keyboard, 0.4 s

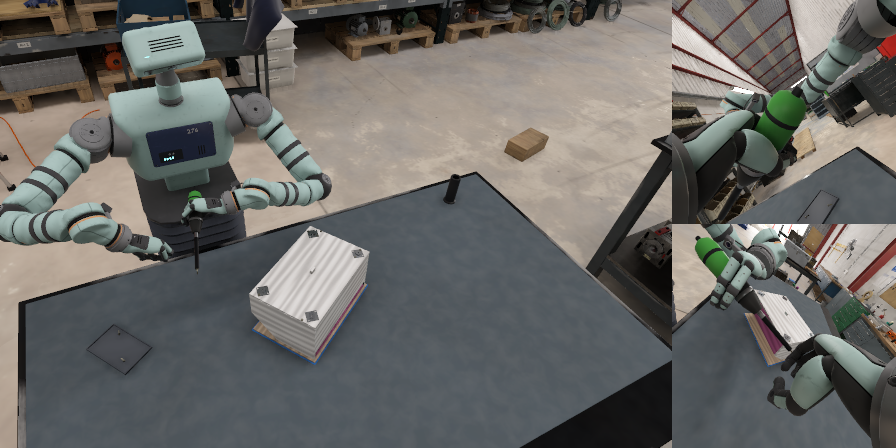R -393 856 749, -2 98 20, 100 1 7, 4, tips 15 27 90, 15 52 92, 5 36 63. L -358 859 891, -68 72 -14, 62 66 42, 0, tips 12 -34 103, 17 -39 103, 4 -37 101. Base. Camera 1151, 4 69 72, 100 -5 0

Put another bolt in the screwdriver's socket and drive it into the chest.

L> d53 r24 s30 i18 q10 j11
